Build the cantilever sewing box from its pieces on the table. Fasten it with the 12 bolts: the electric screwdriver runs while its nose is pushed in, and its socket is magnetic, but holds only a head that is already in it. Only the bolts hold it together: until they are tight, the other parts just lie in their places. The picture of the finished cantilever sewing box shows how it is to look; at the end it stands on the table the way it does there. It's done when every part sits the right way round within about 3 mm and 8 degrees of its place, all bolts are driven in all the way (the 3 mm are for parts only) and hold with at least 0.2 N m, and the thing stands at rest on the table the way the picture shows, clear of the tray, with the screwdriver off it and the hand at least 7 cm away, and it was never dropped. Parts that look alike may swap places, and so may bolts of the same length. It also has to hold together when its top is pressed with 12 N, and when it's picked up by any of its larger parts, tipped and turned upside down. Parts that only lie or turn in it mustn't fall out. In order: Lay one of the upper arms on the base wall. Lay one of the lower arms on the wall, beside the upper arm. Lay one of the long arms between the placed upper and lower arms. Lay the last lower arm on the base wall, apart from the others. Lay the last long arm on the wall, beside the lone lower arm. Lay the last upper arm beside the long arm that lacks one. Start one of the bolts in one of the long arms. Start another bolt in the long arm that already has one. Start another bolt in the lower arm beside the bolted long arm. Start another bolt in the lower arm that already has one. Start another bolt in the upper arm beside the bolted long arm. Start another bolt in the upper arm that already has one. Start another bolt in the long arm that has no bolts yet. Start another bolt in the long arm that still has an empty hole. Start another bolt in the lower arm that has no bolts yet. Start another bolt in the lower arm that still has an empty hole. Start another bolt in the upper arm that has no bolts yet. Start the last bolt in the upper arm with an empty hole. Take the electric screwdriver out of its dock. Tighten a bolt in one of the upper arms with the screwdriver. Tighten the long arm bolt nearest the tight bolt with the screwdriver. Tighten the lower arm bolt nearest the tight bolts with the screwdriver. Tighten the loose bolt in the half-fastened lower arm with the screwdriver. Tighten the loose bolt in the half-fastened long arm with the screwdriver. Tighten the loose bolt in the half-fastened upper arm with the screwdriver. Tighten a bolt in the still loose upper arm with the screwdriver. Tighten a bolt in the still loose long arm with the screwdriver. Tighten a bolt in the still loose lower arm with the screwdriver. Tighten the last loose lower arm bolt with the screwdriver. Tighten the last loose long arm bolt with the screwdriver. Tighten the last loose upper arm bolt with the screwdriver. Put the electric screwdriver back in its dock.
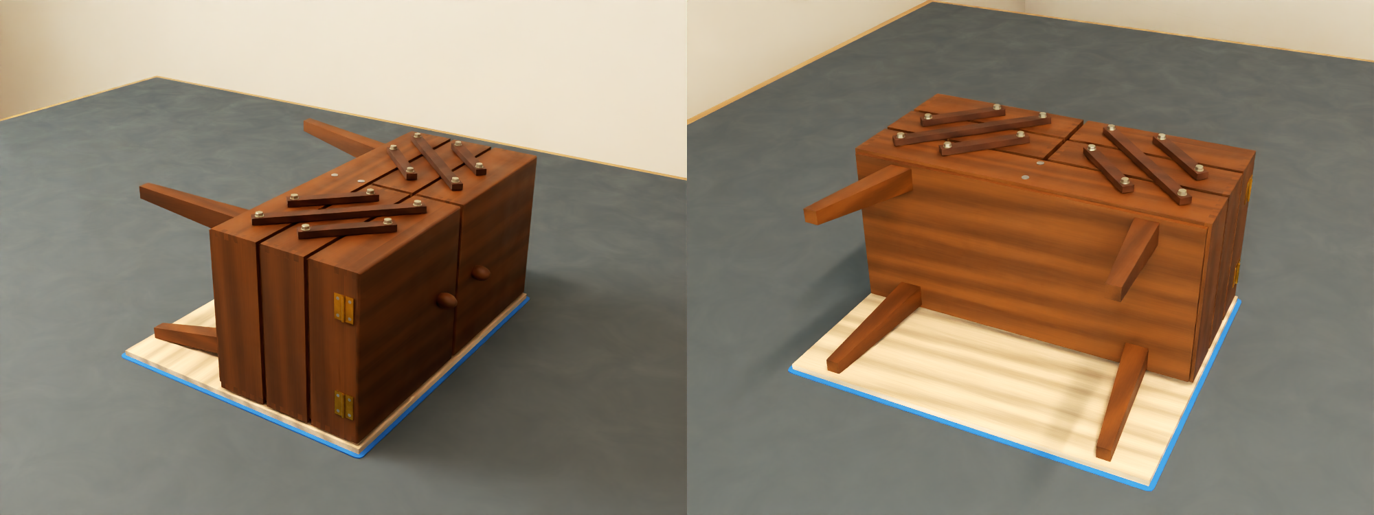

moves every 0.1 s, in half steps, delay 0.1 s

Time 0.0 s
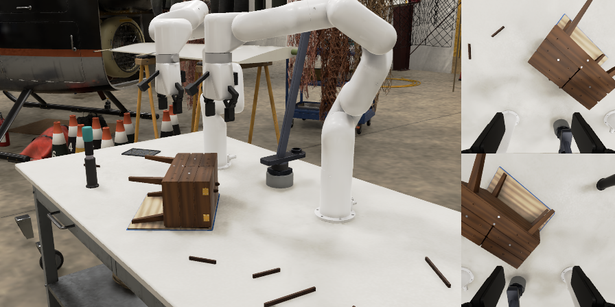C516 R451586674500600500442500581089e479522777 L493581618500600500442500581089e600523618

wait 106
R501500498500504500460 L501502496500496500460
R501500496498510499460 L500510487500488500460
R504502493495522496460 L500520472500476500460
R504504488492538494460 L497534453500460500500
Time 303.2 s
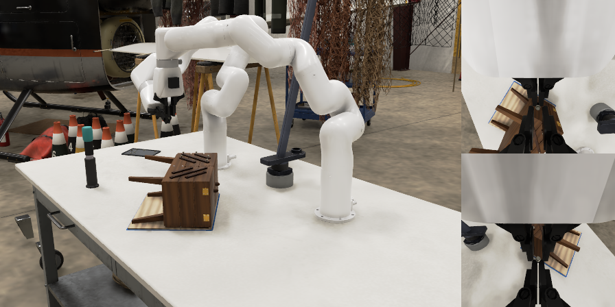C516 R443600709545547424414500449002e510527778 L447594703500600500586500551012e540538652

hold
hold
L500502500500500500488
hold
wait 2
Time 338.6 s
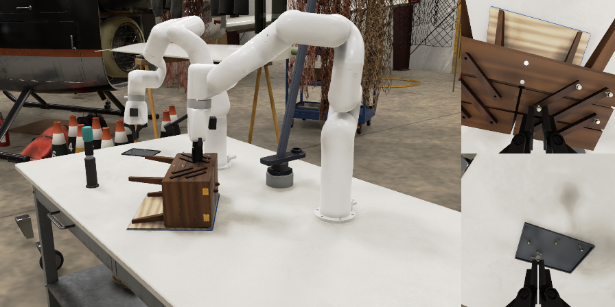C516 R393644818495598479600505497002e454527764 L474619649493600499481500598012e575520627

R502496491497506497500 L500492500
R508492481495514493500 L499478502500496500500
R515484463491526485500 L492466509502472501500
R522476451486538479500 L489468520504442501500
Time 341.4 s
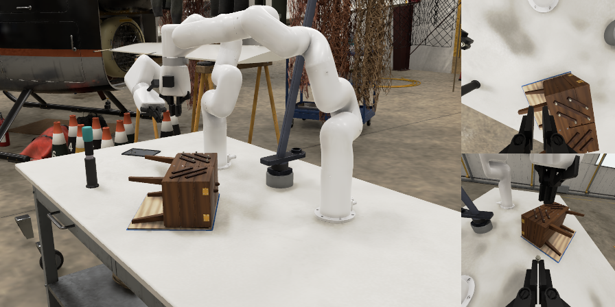C516 R435602724547541422417491445002e496522772 L453590691499600500596501473012e549529643

R535494441501504493500 L479486542501408498500
R527498455501502498500 L477488544500418500500
R516500471 L479494545500444500500
R510500482 L477506538500472500500
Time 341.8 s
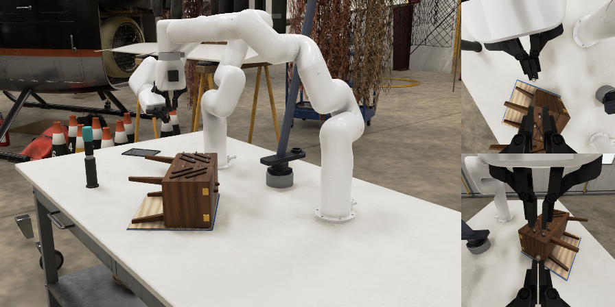C516 R442600711548538421414500448002e503524774 L449586700499600500592500540012e542536650

L483508527
L489504517
R500498500 L494500508500500500500
hold
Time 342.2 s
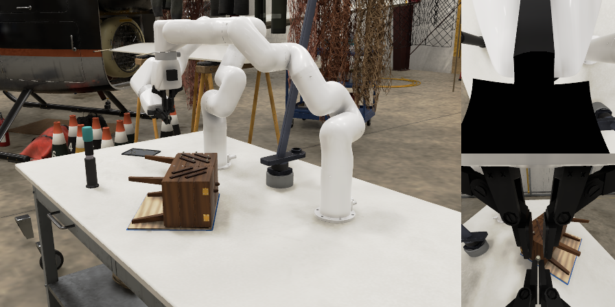C516 R444600709548538421414500449002e505524774 L445587706499600500586500551012e537542655

R500500500
hold
hold
hold
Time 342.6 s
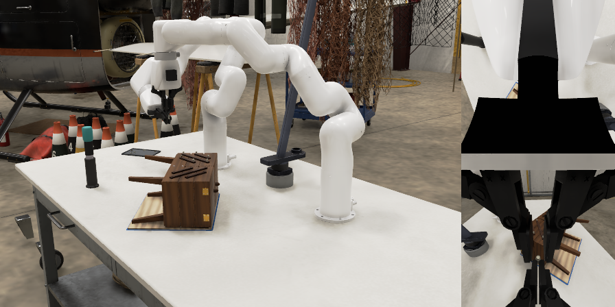C516 R444600709548538421414500449002e505524774 L445587706500600500586500551012e536543655

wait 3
L503504497
L505510491
L507516488
L509520486
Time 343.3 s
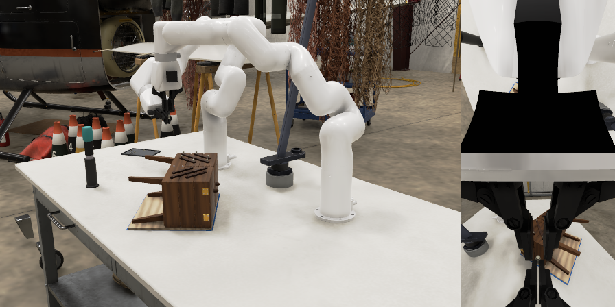C516 R444600709548538421414500449002e505524774 L446589705500600500586500551012e537541654

L509518489
L506516489
L504514495
L504510498
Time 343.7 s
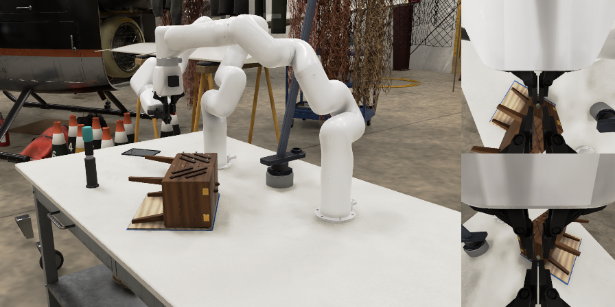C516 R444600709548538421414500449002e505524774 L447593703500600500586500551012e540538652

L502508501
hold
L500506500
L500502500500500500488
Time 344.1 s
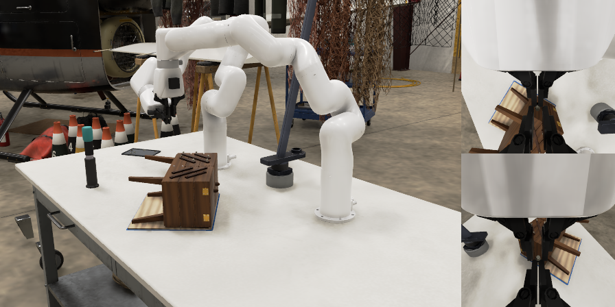C516 R444600709548538421414500449002e505524774 L447594703500600500586500551012e541537652

hold
hold
hold
hold
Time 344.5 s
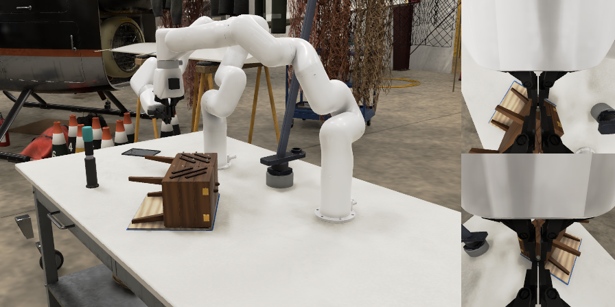C516 R444600709548538421414500448002e505524774 L447594703500600500586500551006e541537652

hold
hold
hold
hold
